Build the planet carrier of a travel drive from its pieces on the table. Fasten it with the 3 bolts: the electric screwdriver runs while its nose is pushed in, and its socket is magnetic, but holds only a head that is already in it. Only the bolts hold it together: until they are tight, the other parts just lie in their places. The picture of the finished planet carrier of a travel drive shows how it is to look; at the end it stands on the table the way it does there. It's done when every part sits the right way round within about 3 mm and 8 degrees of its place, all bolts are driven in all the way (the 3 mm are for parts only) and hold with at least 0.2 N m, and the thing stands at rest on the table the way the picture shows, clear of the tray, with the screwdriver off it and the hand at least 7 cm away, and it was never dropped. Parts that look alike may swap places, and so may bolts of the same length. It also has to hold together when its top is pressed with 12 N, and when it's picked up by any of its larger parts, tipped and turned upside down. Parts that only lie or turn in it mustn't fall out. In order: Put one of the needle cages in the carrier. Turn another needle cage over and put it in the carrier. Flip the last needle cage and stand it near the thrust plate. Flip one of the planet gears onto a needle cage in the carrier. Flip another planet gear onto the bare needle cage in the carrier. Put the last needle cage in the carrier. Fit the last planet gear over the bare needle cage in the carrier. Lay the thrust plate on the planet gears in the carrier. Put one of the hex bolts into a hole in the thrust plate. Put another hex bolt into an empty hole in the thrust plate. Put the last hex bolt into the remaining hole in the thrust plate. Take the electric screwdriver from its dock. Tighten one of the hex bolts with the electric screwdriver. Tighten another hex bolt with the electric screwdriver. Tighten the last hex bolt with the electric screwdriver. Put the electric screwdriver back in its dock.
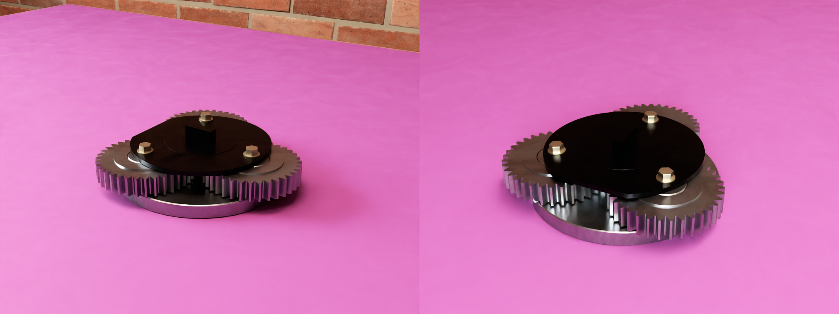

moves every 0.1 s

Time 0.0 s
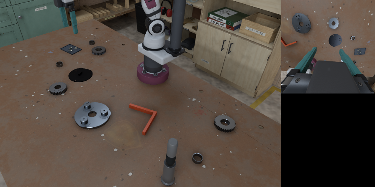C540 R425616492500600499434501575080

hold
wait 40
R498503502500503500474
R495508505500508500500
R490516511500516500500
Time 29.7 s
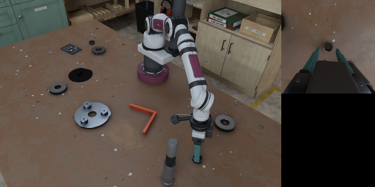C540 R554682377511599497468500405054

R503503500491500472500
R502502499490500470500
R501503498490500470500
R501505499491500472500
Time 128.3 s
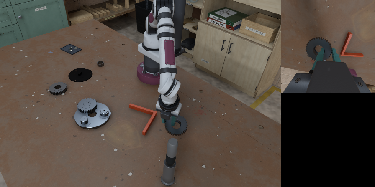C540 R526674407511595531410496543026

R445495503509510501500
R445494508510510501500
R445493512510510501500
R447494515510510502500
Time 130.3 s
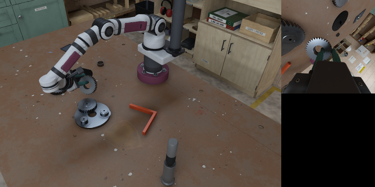C540 R438664466528553580457432560026

R484494553515506507500
R489495555515506508500
R494496556516505508500
R497497556516505508500
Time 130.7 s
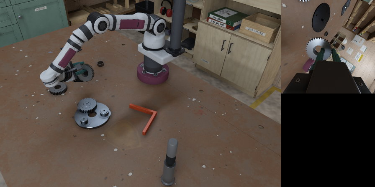C540 R433662491530536588472415544026

R499499557516504508500
R502499557516504509500
R507498557516503509500
R513499555516503509500
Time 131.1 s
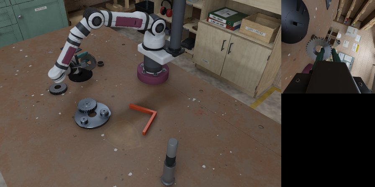C540 R434662515532519593485404525026

R519501551516502509500
R521503544514501508500
R520504536512501507500
R514506523508501505500
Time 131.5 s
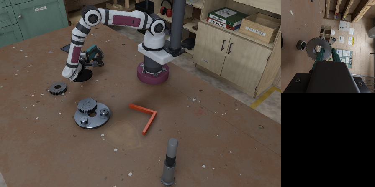C540 R441663532532505595496400507026

R508508512505501502500
R503506505
R501504502
hold
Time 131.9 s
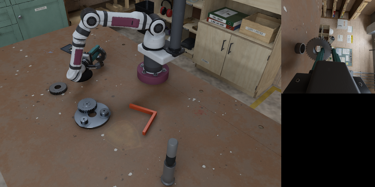C540 R444666537533501594499400501026

hold
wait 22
R501500500500500499500
R501502501500500498500
R500504501500500497500
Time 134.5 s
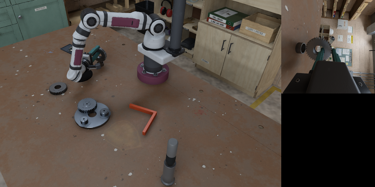C540 R444666537533501594498400501026

R500505501500500497500
R500505500499500497500
R499504500499500497500
R499504500
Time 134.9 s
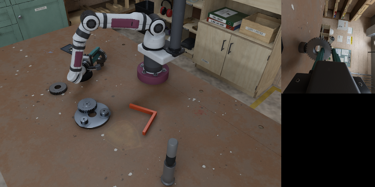C540 R444669537533501594494400503026

R500503501
R500502501
R500501501
hold
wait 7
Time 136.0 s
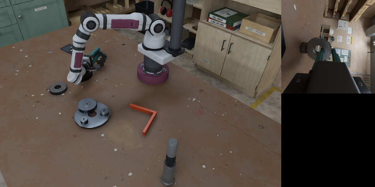C540 R444670537533500594493400503026

R500502501500500500515
hold
hold
hold
R500500499
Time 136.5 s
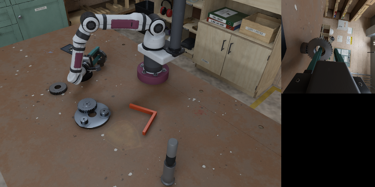C540 R444670538533500594493400503041

R500500498
R499500495
R497500493
R496499490500500501500
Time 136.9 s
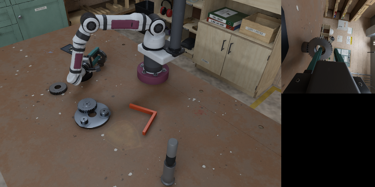C540 R443670536533500594493400503041

R496499487500500502500
R496499485497500504500
R497498486492500507500
R498495491485500509500
